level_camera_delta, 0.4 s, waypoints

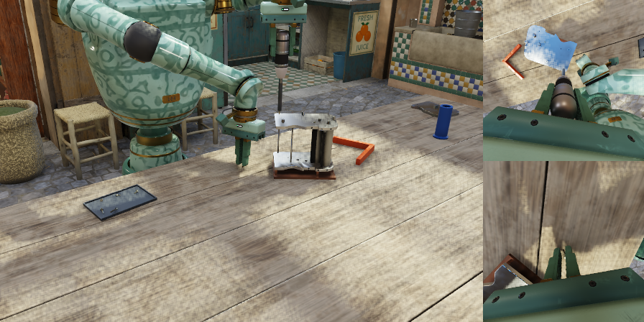R 4 531 1155, -5 100 -7, -85 0 52, 9. L 106 233 1189, 0 100 -1, -100 0 -9, 35. Base. Camera 553, 0 42 91, 100 0 0

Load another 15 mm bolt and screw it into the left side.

R500500500500500500501 L499503501500500500465 B500500500
